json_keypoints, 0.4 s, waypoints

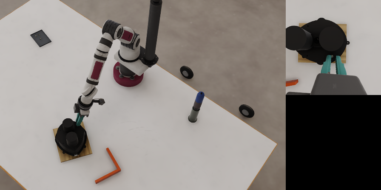R 436 48 99, 24 -15 -96, -59 -81 -2, 11. Camera 989 764 1655, -47 -31 -83, -63 78 6
{"arm": {"points": [407.6, 65.5, 214.5, 445.5, 60.3, 99.7, 427.2, 35.1, 99.1]}}

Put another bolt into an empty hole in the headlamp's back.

{"arm": {"points": [378.5, -78.2, 274.0, 383.7, -61.9, 154.2, 373.0, -91.2, 153.8]}}
